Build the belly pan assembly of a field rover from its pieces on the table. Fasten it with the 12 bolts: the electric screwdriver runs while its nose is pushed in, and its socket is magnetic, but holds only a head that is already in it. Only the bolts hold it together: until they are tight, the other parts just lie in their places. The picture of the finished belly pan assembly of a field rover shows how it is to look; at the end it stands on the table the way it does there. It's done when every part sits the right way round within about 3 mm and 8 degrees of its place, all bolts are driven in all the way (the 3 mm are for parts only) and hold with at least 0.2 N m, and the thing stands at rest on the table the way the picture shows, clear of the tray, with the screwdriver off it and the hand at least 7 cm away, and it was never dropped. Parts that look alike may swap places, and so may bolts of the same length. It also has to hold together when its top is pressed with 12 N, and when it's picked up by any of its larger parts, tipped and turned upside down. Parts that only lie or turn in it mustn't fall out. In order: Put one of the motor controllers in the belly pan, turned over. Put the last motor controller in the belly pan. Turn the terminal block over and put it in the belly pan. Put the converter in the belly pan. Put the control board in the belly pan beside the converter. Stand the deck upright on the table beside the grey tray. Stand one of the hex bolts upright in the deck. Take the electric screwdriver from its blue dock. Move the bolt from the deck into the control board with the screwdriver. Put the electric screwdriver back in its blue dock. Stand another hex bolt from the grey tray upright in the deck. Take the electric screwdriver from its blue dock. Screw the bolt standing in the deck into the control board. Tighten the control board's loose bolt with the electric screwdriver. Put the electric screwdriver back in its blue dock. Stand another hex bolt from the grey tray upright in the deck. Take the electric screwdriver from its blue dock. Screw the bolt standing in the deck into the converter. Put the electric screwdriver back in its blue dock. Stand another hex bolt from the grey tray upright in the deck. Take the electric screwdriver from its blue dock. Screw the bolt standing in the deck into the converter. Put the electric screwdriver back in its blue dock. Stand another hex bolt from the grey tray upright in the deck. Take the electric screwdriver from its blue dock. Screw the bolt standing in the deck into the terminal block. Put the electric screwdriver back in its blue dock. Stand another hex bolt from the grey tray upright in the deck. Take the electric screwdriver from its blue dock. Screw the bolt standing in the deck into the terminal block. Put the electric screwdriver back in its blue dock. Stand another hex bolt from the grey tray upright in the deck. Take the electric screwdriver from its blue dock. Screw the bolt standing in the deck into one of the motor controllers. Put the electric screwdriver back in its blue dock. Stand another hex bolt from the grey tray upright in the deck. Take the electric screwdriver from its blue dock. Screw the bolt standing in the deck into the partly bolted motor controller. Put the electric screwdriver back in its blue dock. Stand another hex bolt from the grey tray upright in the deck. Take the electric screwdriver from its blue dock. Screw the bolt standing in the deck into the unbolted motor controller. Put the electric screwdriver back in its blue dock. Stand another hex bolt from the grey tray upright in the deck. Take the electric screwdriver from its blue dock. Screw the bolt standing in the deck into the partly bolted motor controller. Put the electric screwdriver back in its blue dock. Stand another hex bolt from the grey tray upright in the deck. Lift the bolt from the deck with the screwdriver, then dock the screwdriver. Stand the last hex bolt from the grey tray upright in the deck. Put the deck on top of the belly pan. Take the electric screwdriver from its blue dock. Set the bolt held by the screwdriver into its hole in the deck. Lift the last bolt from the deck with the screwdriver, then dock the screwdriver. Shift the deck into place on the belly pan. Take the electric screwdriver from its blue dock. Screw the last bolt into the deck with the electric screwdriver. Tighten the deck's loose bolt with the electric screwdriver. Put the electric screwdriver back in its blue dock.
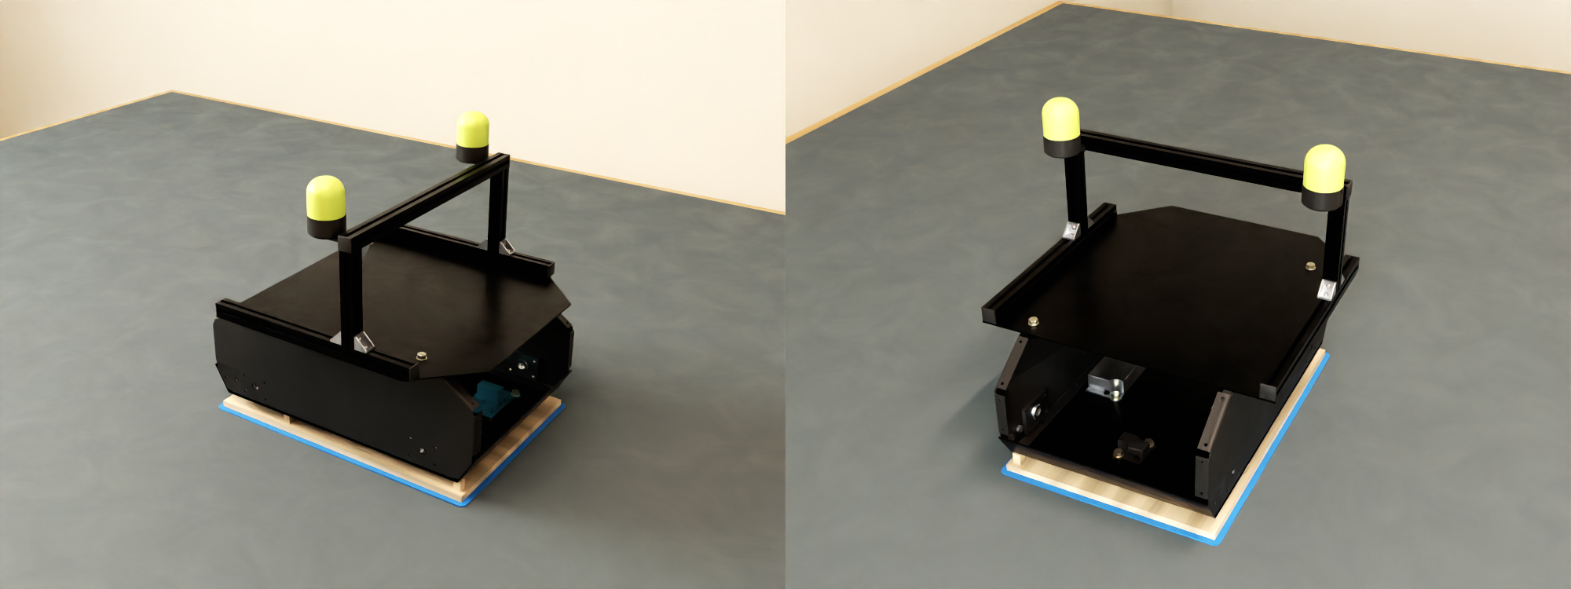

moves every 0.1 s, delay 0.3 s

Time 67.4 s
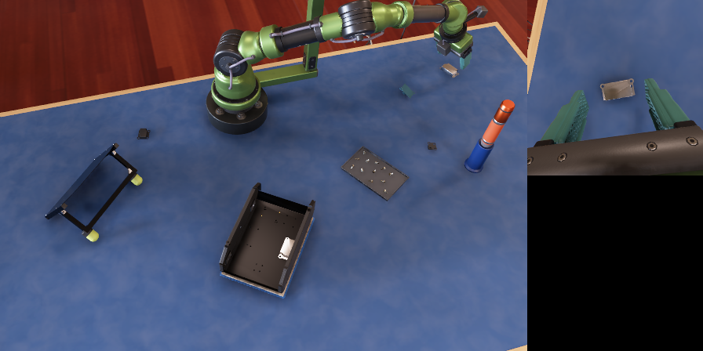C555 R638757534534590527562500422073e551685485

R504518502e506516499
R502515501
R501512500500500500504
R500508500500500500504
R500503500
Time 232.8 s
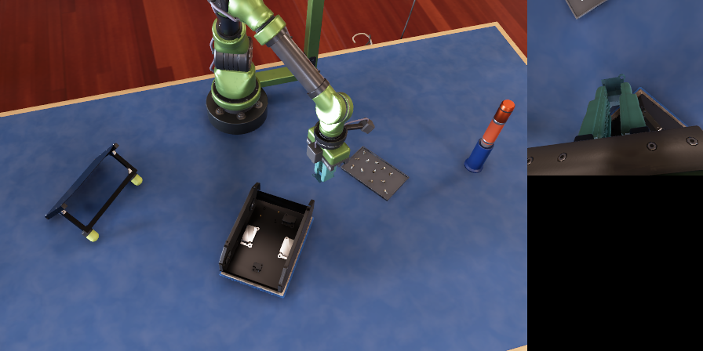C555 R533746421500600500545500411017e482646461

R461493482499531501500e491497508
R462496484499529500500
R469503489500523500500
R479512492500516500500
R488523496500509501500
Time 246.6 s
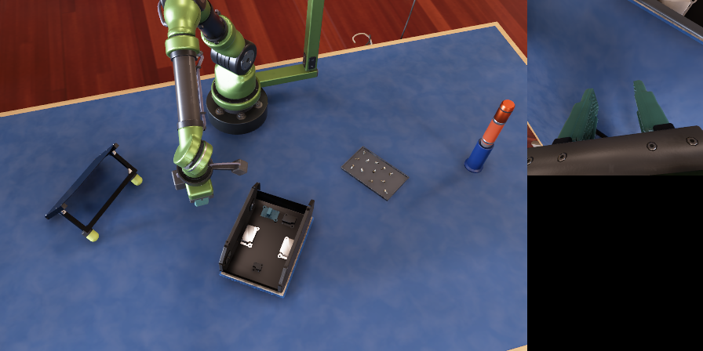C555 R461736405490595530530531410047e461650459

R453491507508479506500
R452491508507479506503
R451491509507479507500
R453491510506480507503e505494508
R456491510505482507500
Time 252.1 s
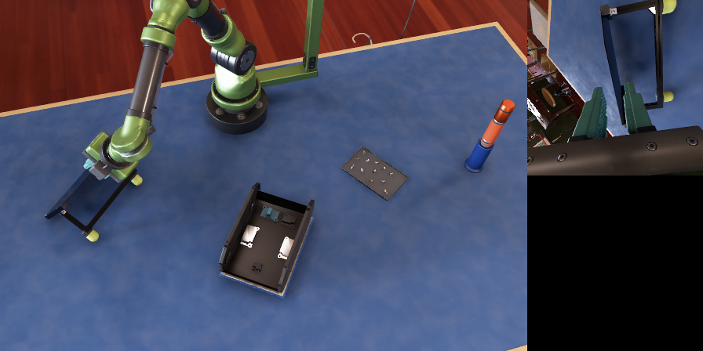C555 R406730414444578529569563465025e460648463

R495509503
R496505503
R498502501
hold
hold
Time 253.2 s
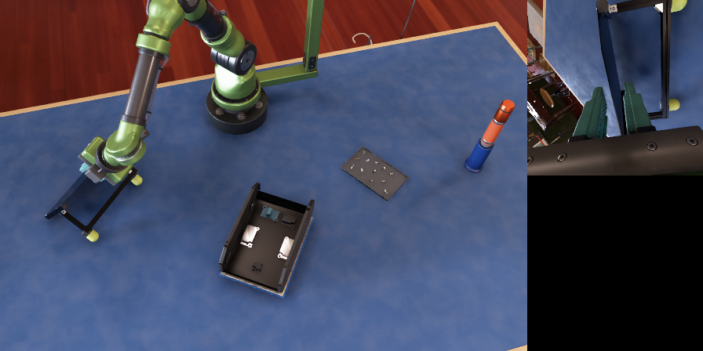C555 R402736417444578529570563465018e458650462

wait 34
R500498500
R500495500
R501488499
R503481498499500498500
R508475496497500494500
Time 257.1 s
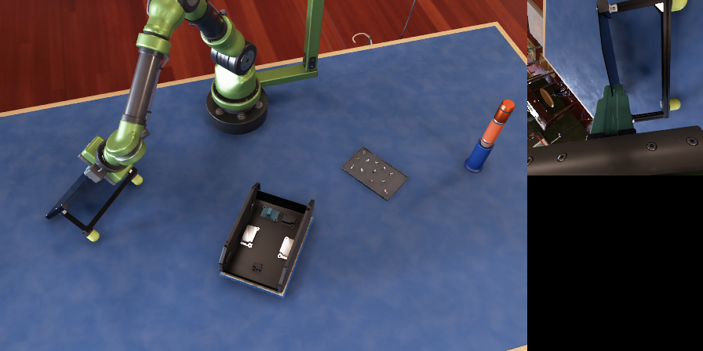C555 R402735417444578529570563465000e458650462

R513472494495500491500e512492513
R517471492494500488500
R519470491493499486500
R522471490492499484500
R526473489491499482500e508495509
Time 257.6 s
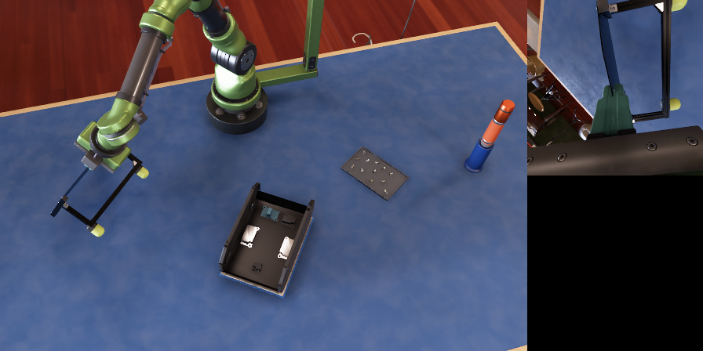C555 R407723414453585524576553462000e462646466

R528476489490499481500
R529479489490499480500
R529483489490500479500e502499503
R530487488490499479500
R530491488490499480500
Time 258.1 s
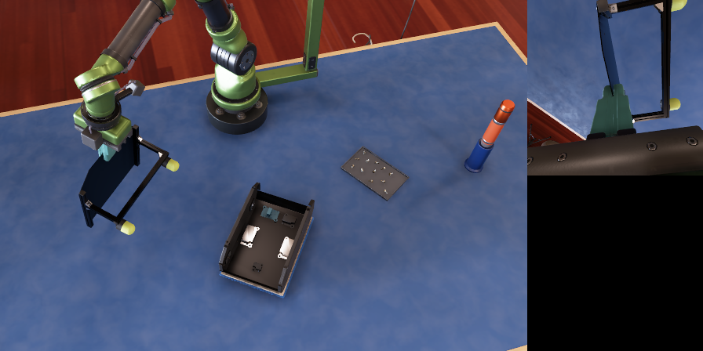C555 R421709409485599508589517458000e466644472

R530494489490500479500
R531497490491499479500e501500499
R531500491491499479500
R532503492490499478500
R529505494490499478500
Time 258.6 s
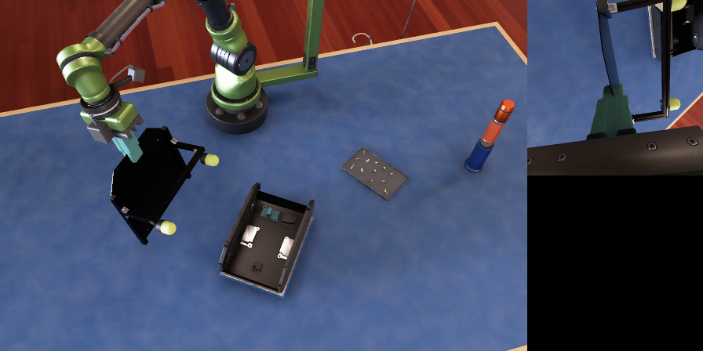C555 R436703403522597490588476460000e465643474

R529507493491499478500e499501495
R530508493491499478500
R530511494491499479500
R528515495491499479500
R527519495492499479500
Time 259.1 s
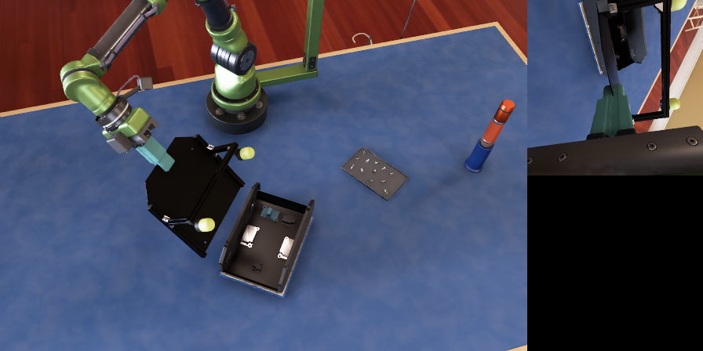C555 R453706399559577475571436469000e465643473

R525522495492499480500e489511479
R523524495492499481500
R522526496493499482500
R519528496494499484500
R518531497495499485500
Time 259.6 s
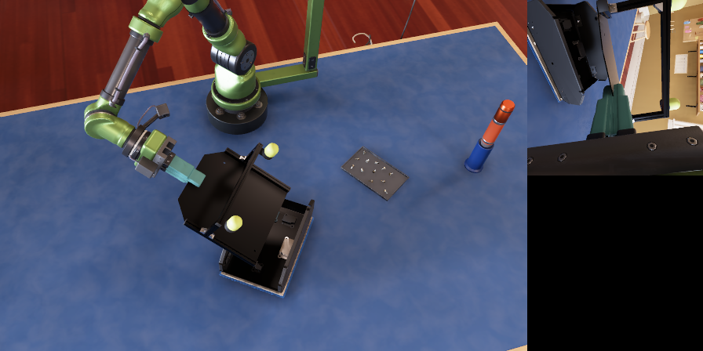C555 R469716395585540466537408485000e460647466

R517531498495499486500e479529472
R515528499495500487500e485530471
R512523499496500490500
R508517500497500493500
R504510500498500496500
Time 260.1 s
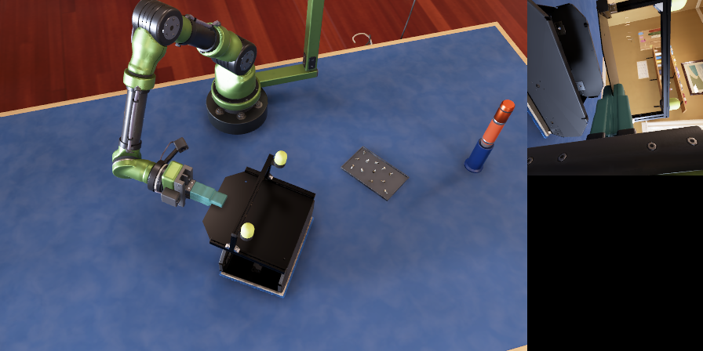C555 R480733393593510464509400496000e448660452

hold
hold
R500499500500500499500
hold
hold
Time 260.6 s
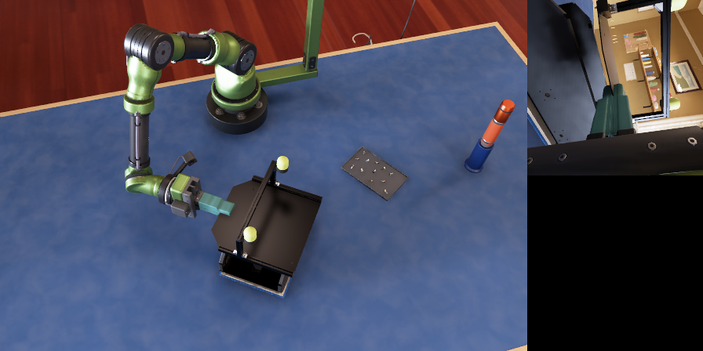C555 R483739393593500464500400500000e444669445

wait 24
R500500500
R500503500
R500506500
R500509500
R500511500
R500509500
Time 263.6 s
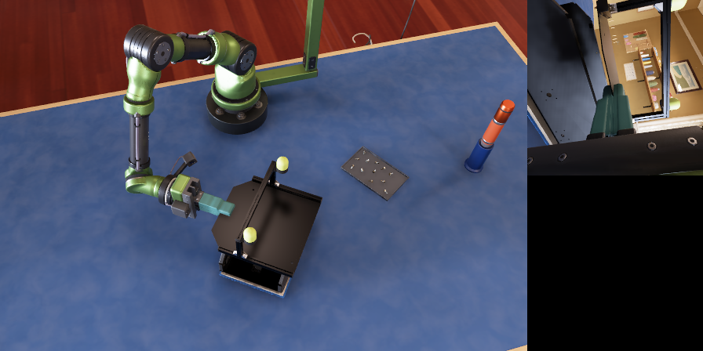C555 R483740393593500464500400500000e443670444

R500507500
R500505500
R500504500
R500503500
R500503500
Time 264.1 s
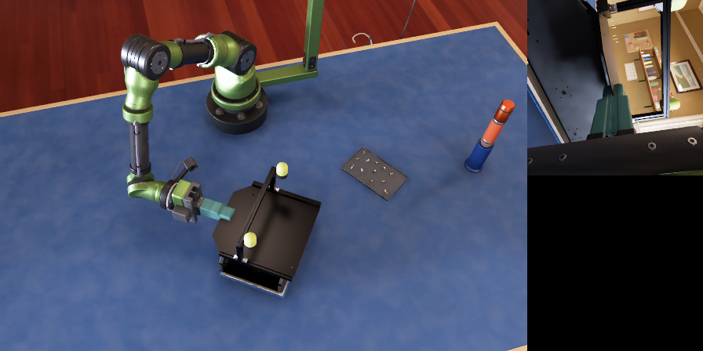C555 R483745393593500464500400500000e442673442

hold
hold
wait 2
R500500500500499500514
R500500500500499500512
hold
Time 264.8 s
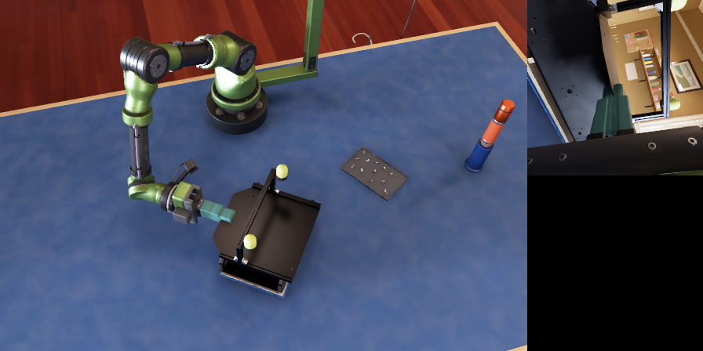C555 R483747393593500464500400500000e441675442

hold
hold
hold
hold
hold
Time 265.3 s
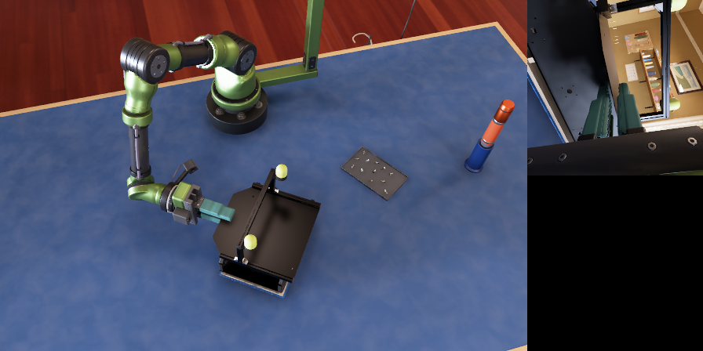C555 R483747393594500465500400500012e441675441

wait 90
R499500501
R496500502
R491499503
R485499505e500500500
R484497506500500501500
R488490505501500504500
R494481503503500508503
R502473501505500512500e532462514
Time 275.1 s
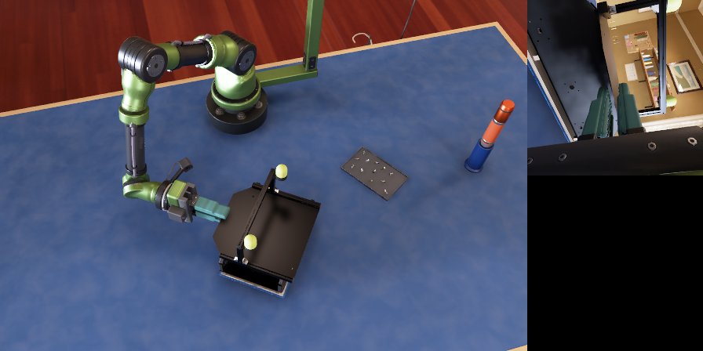C555 R480746394594500465499400500012e440675442

R508467499506500515507
R513464498507500518500
R515464498508500521506
R516466499509500523500
R517470499510500525505
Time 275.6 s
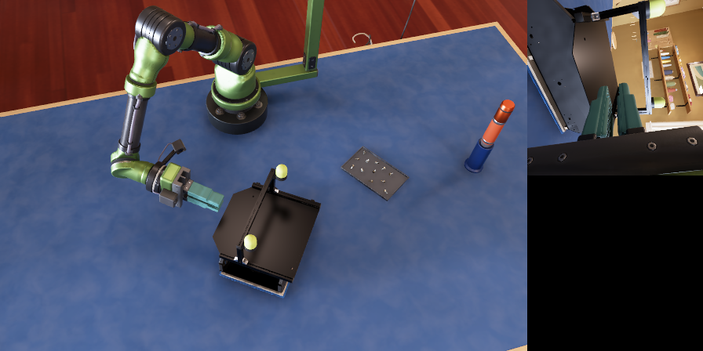C555 R477735396592519465518402493018e452659449

R517473498511500527500
R516477499511500528505
R516482500511500529500
R517488501512500529504
R516496502512501529500
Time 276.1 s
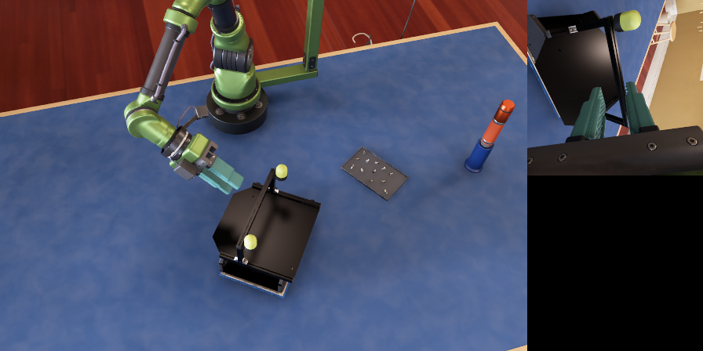C555 R486717395573563473559423477029e475642472

R515504502511501528505
R514511502510501527500
R512514502508500523500
R509513500506500517500
R505510500504500510500
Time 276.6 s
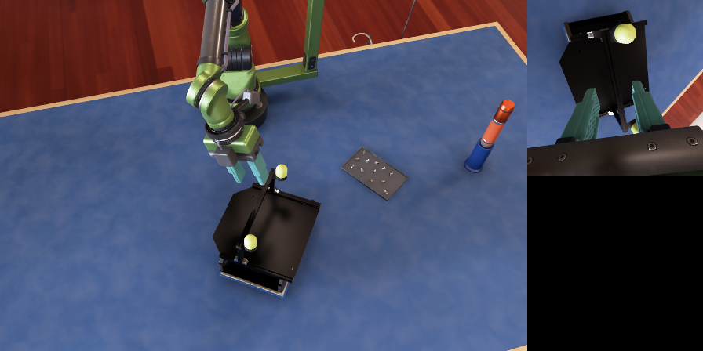C555 R495712396527596490589471466043e482641478

R502505500502500504500
R500502500500500501504
hold
R500500501
hold
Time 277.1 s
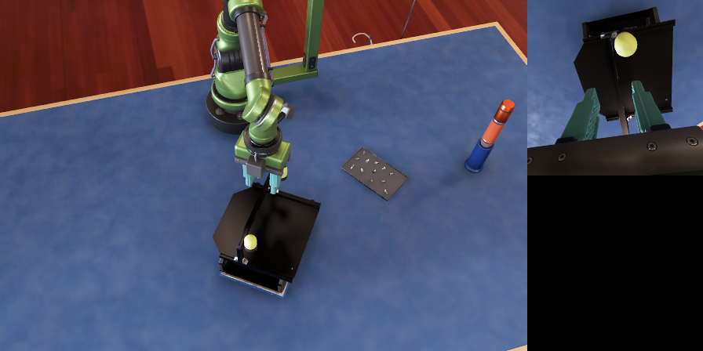C555 R499718396500600500593500464043e487643471

R500500500500500500497
hold
hold
R500500500500500500507
hold
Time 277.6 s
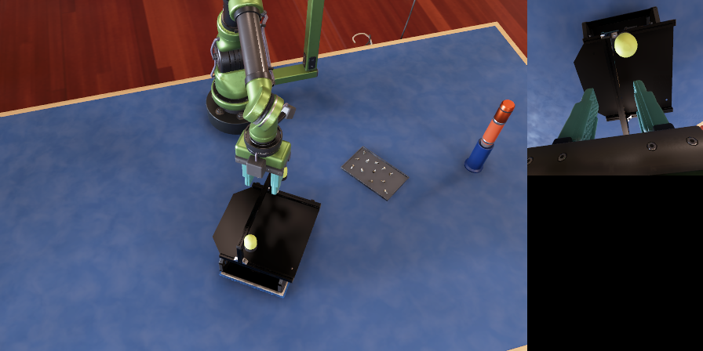C555 R499718396500600500593500464047e486643471

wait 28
R499501498501500500490
R496507488
R492514479500500500486
R493519481
R496519488
R498516494
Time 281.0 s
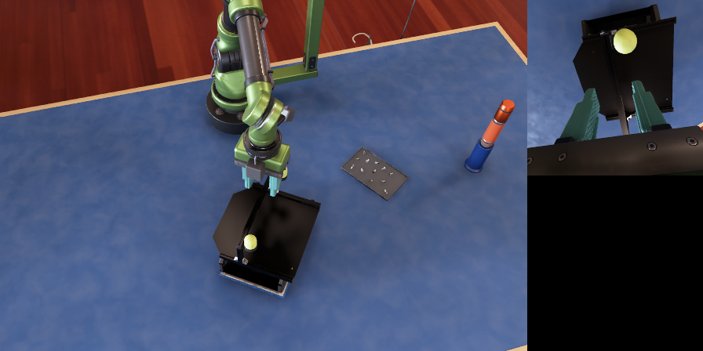C555 R498719394500600501593501464044e487643468

R499513499
R500507500
hold
hold
R500500500500499499470
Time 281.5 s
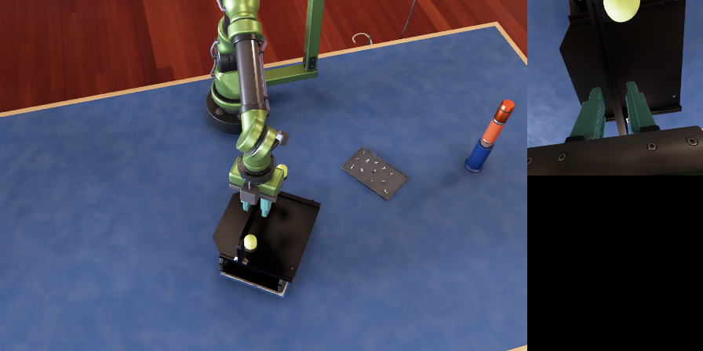C555 R496729388500600500593501464030e488646461

hold
R500500500500500500500
hold
hold
hold
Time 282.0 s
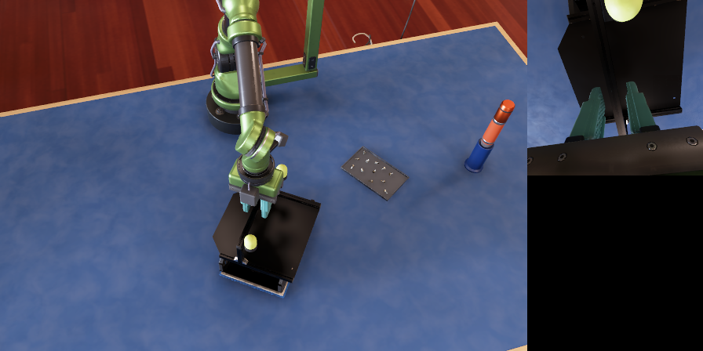C555 R496729388500600500594500465030e488646461

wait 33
R500498500
R500495501
R501490501500499500500
R504484501500496500500
R510482502500490500500
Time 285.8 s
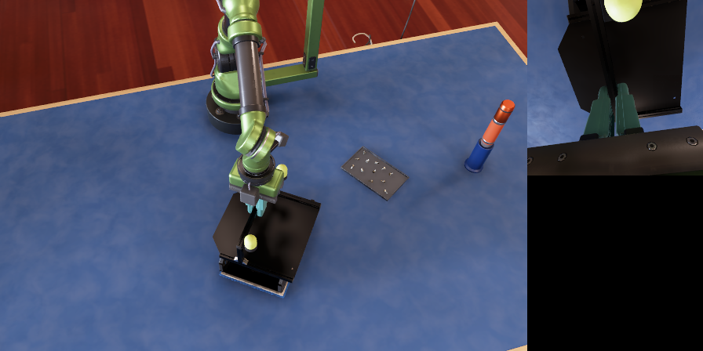C555 R496729388500600500594500465010e488646461

R517485504500484500500
R522488505500479500500
R525490505500476499500
R526492506500474499500
R526493507500474500500
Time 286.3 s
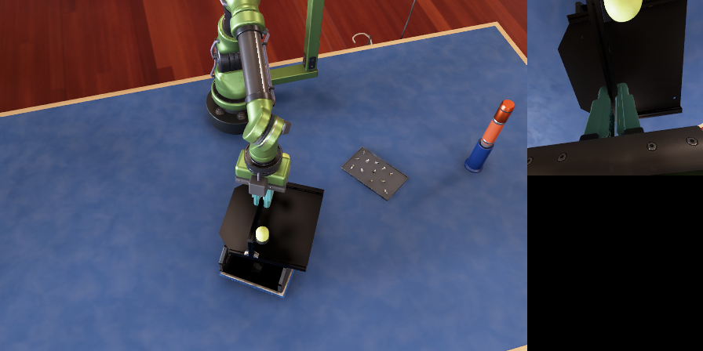C555 R499722389500600501597500475010e488645464

R526494508499474500500
R527496509500474499500
R527496510500474499500
R526497510500474499500
R526497510500474500500
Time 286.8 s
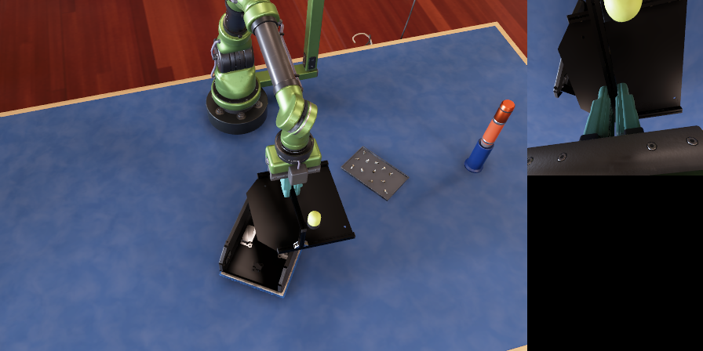C555 R515718393500600500596500528010e490645465

R527498511501475500500
R526499512500475500500
R526500513500474499500
R526501513500474499500
R525502513500474500500
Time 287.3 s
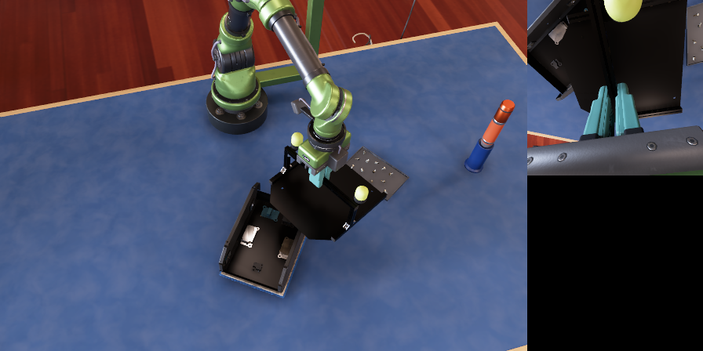C555 R529716399500600501571499571010e492645465

R525502514501474500500
R524503515501474500500
R523504516500474500500
R523504517500474500500
R524503517501474500500
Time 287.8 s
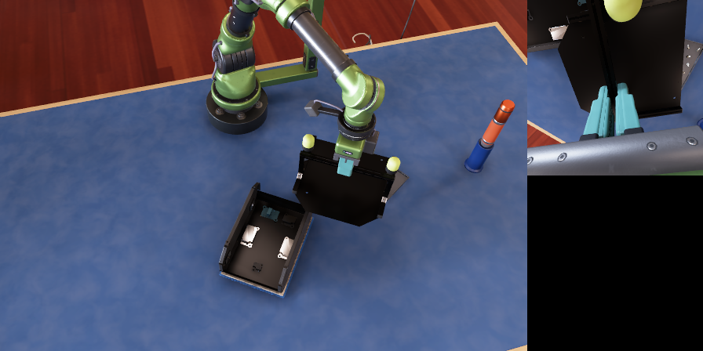C555 R543717406500600501528499596010e495646465

R524504518501474499500
R523505518500474499500
R523505520500474500500
R523505520500474500500
R522506520500474500500
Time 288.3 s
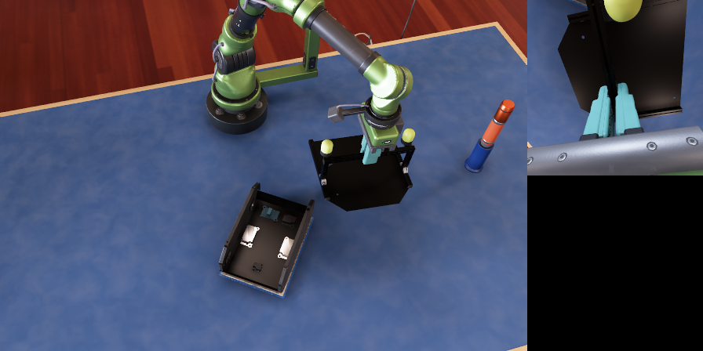C555 R556720415499600502477498597010e499647464

R521506519501475500500
R520507520501475500500
R520508521500474500500
R520508522500474500500
R519508522500474500500
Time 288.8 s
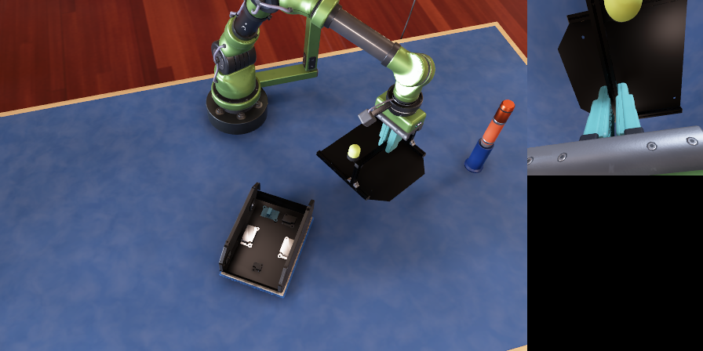C555 R568723425498600501437498577010e504649463

R518508523500474500500
R517510523500474500500
R518511524501474500500
R518512525500474500500
R517513525500474500500
